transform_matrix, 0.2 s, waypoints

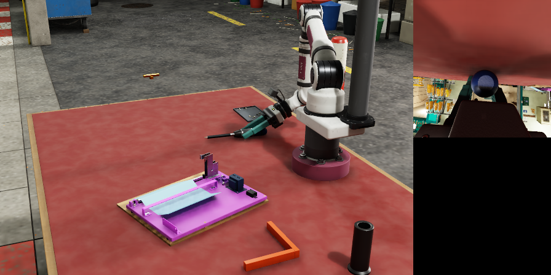R 112 -308 775, 88 -9 -47, 10 99 0, 29. Camera 795 1218 1456, -31 -87 -38, -94 34 -2
matrix: -0.465 0.104 0.879 0.112 0.047 0.995 -0.093 -0.308 -0.884 -0.003 -0.468 0.775; gripper: 0.029

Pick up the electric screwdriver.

matrix: -0.466 0.104 0.879 0.112 0.044 0.995 -0.094 -0.307 -0.884 -0.005 -0.468 0.777; gripper: 0.000
